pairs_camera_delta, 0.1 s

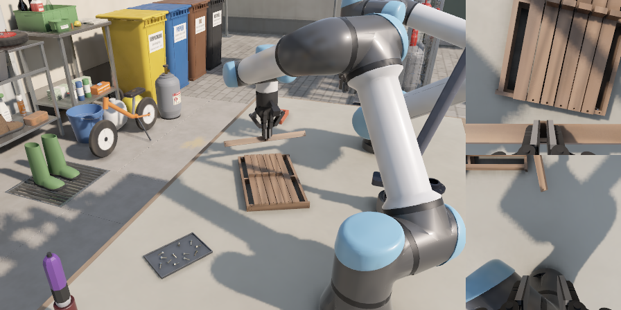R 389 -249 1375, 2 89 46, -8 -46 88, 30. L 121 -84 1395, 4 91 40, -96 14 -23, 7. Camera 1454, -2 -88 -47

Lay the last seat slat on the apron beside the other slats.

R: position x=+0 y=+0 z=+0 | L: position x=-8 y=+5 z=-15 rotation rx=-4.9 ry=-5.6 rz=-5.1 grip=-7
